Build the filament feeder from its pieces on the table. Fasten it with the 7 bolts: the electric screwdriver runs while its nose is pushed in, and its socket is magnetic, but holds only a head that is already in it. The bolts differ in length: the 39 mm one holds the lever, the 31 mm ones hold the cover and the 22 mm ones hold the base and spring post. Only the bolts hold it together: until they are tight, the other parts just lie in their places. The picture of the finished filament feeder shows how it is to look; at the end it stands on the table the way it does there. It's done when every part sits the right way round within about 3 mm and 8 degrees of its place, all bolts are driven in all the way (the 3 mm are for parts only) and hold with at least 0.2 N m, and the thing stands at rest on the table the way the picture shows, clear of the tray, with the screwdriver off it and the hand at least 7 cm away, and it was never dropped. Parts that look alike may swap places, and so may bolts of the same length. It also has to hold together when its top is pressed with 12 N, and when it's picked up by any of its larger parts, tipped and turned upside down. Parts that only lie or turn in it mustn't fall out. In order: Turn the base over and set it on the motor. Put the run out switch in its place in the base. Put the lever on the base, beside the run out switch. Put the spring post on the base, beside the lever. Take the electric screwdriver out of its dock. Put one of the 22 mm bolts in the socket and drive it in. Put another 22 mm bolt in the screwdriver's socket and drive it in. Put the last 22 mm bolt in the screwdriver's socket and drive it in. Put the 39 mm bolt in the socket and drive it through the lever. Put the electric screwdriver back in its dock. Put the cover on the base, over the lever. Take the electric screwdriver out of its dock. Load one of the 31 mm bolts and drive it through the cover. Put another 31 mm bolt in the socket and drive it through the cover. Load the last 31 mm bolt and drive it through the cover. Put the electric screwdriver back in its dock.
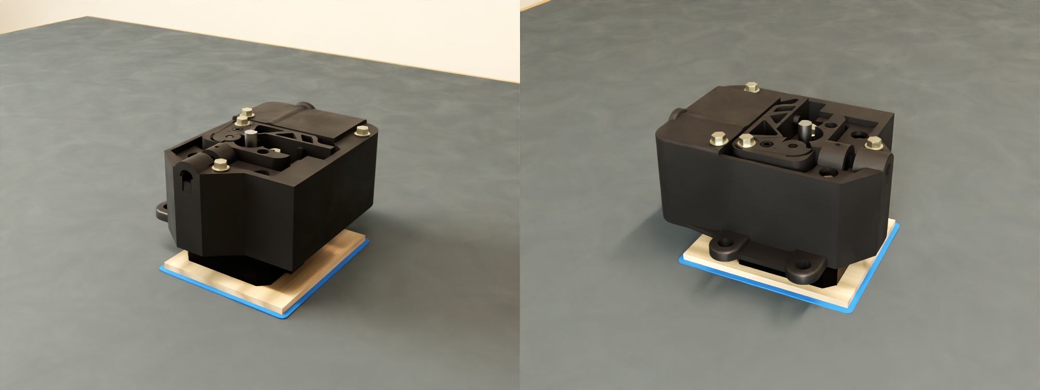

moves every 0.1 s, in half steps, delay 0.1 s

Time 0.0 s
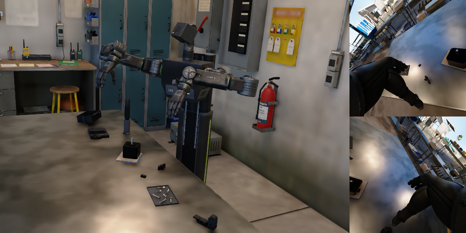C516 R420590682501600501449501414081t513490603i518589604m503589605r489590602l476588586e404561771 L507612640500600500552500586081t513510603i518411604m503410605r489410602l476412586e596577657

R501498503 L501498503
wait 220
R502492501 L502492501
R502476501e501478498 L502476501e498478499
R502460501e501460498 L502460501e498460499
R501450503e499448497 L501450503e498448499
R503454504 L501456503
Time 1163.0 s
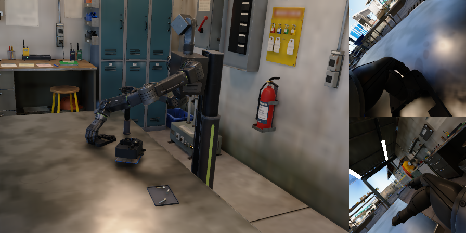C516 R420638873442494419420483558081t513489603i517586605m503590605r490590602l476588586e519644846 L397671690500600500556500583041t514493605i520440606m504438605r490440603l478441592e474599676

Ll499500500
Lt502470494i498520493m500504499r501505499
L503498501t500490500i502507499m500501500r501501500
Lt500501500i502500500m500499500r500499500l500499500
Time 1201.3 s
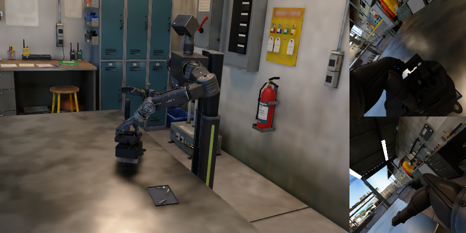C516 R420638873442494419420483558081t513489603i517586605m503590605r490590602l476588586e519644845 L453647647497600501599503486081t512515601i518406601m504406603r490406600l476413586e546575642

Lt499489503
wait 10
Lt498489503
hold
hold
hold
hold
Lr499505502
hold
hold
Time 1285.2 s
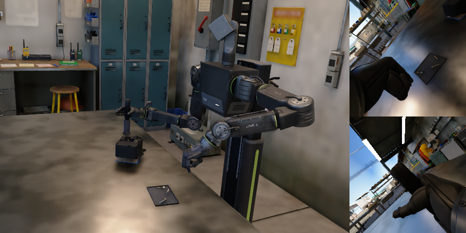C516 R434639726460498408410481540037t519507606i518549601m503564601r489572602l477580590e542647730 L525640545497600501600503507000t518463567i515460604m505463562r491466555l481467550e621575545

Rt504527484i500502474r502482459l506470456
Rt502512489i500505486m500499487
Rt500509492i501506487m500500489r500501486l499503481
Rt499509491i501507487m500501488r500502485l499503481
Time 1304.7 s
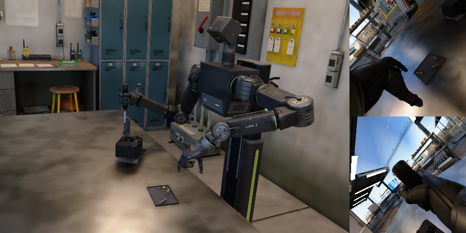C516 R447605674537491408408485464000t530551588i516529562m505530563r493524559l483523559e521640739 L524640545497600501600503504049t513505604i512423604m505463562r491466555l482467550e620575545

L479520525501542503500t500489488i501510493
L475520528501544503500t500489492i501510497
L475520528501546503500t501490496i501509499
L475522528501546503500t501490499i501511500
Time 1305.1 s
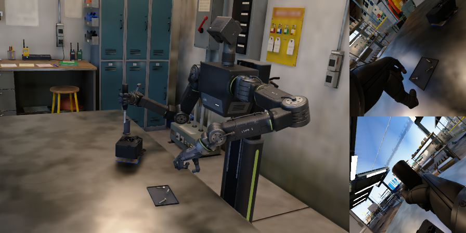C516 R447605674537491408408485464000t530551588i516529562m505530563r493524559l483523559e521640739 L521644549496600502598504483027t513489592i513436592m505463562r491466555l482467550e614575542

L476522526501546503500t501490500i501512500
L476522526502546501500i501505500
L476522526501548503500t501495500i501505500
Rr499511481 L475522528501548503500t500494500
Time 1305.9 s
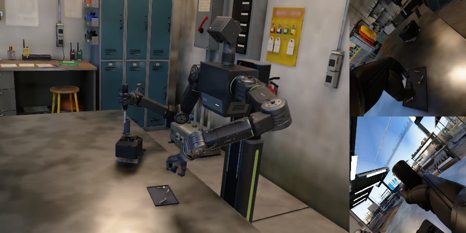C516 R447605674537491408408485464000t530551588i516529562m505530563r493523559l483523559e521640739 L512652557497600505575506434004t514474590i515452591m505463562r491466555l482467550e596578538

L474522525501546503500i501508495m500500497l501500498
L476522526501546503500t500502503i499492504m500500503r500500502l500500502
Rt500510493m500505478 L476522526502546501500i499492504r500500502l500500502
L475522528502546501500t500503503
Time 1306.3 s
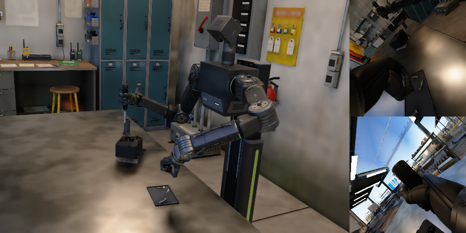C516 R447605674537491408408485464000t530551588i516529562m505530563r493523559l483523559e521640738 L508656561497600507555507417000t515468587i517458588m505463559r492466553l483467548e585580538

L475522528499546502500i499497502r500500501l500500501
Rt499510494 L477522529499546502500i499499501e428518516
L475522528501546503500
L475522528501546503500
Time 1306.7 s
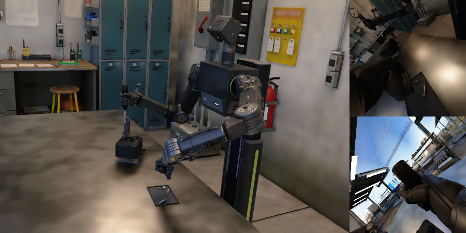C516 R447605674537491408408485464000t530552587i516529562m504530563r493523559l483523559e521640738 L503660566498600508530508405001t515470590i516451592m505463562r492466555l482467550e573584540

L477528524501544503500
L481538522499540502500
L488544516500528500500
Rt498510494 L495548511500516500500
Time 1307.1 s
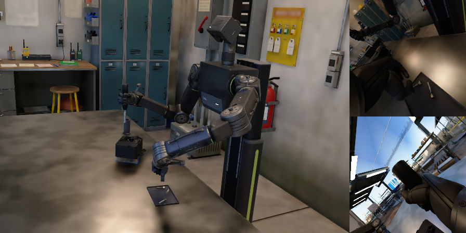C516 R447605674537491408408485464000t530552587i516529562m504530563r493523559l483523559e521640739 L499665570499600509504509401001t515471590i515451592m505463562r492466555l482467550e562589544

L500536504
L504522502
hold
hold
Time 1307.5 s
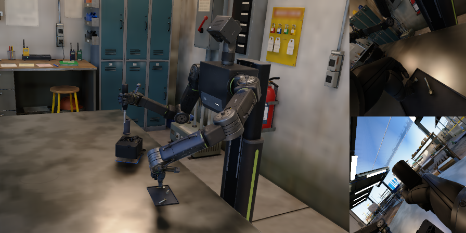C516 R447605674537491408408485464000t530552588i516529562m504530563r493523559l483523559e521640739 L498671571500600510497510400001t515471590i515451592m505463562r492466555l482467550e558593548

L502498501
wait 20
Rr499511482
hold
hold
hold
hold
hold
hold
hold
hold
hold
hold
hold
hold
hold
hold
hold
Rm501505478
hold
hold
Rt499510494
hold
hold
hold
hold
hold
hold
Rm500505478
hold
hold
L502500501
L500504500499502502500
L499508497499504502500
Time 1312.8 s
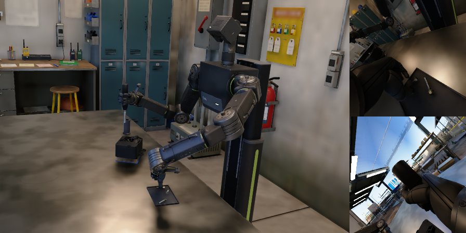C516 R447605674537491408408485464000t530551588i516529562m505530563r493524559l483523559e521640738 L498672571500600509498509400001t515471590i515451592m505463562r492466555l482467550e558593548

L499510497
L501510498e487502505
L502510501
L502510501
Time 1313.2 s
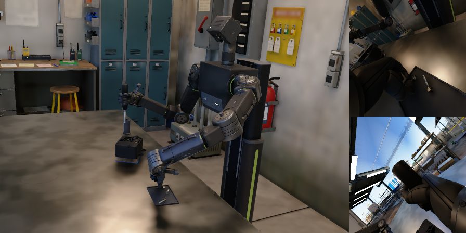C516 R447605674537491408408485464000t530551588i516529562m505530563r493524559l483523559e521640739 L498673571500600509496509400001t515471590i515451592m505463562r492466555l482467550e557594548

L502510501
L502510501
hold
L502504501
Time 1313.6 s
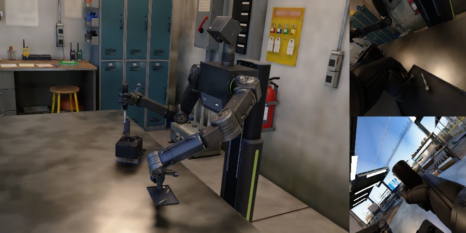C516 R447605674537491408408485464000t530551588i516529562m505530563r493524559l483523559e521640739 L498675571500600509496509400001t515471590i515451592m505463562r492466555l482467550e556595549

Rt499511493 L502504501
hold
L502498501
hold
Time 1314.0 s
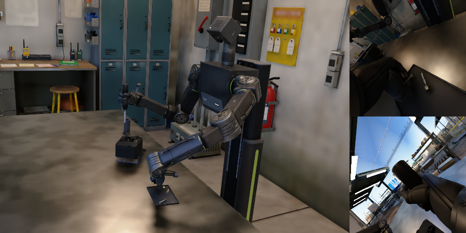C516 R447605674537491408408485464000t530551588i516529562m505530563r493524559l483523559e521640739 L498676571499600509496509400001t515471590i516451591m505463562r492466555l482467550e555595549

Li499499500
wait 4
Rr499510481
hold
hold
Lt500498500i500501500
L502500501t501493497i501506497m500500498r500500499l500500499
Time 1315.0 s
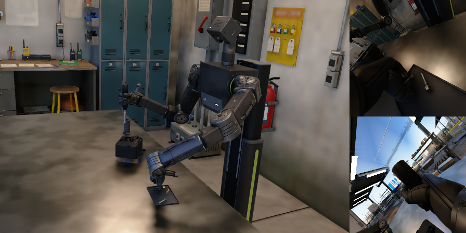C516 R447605674537491408408485464000t530551588i516529562m505530563r493523559l483523559e521640739 L498676571500600509496509400001t515471590i515451591m505463562r492466555l482467550e556595549

Lt501489495i502510495m500500497r500500497l501500498
Lt502486492i503513492
Lt502486492i503513492m500500497l501499498
Li503513492r500500498l501500498
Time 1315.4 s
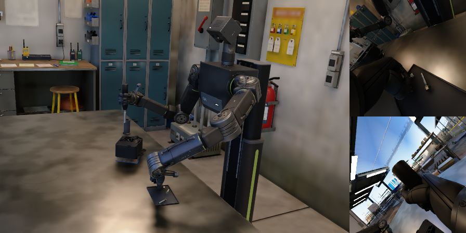C516 R447605674537491408408485464000t530551588i516529562m505530563r493523559l483523559e521640739 L498676571500600509496509400000t515465588i516454590m505463559r492466553l483467548e555595549

Lm500500497r500500498
Rm500506478 Li503513492r500500498l500500498
Lm500500497r500500498l500500498
Lr500500498
Li503514491m500500498r500500498l500499498
Rr498511481 Lm500499498r500499498
hold
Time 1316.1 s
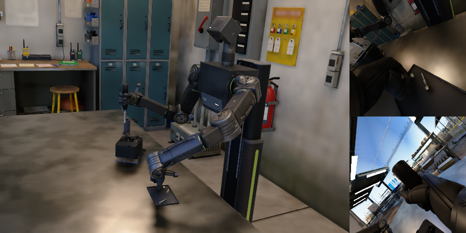C516 R447605674537491408408485464000t530551588i516529562m504530563r493523559l483523559e521640739 L498676571500600509496509400000t515466589i516454590m505463554r492466549l482466544e555595549

Lt501487492l500499499
Lr500499499e524552510
hold
hold
Lt502487492r499499499
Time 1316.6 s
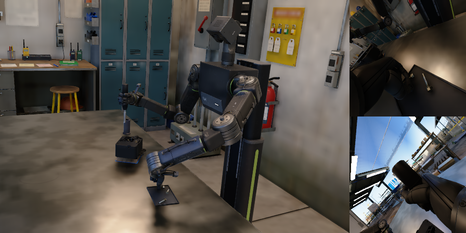C516 R447605674537491408408485464000t530551588i516529562m504530563r492523559l483523559e521640739 L497676571500600509495509401000t515465589i516455591m505462553r492465548l482465543e558600550

hold
Rt498511493r499511481
Lr500499500
L502500501500500500500
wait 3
